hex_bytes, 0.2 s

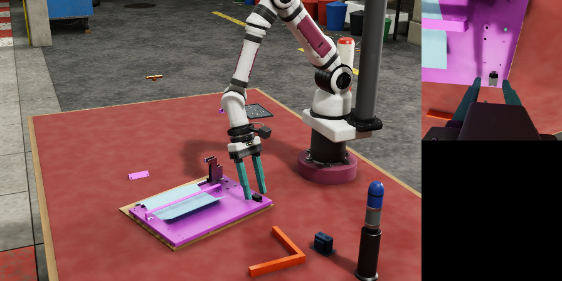R 105 653 1218, 22 94 -28, 78 0 63, 40. Camera 1456, -1 38 92, 100 2 0

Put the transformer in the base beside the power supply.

7D77FA79E8008008007F3
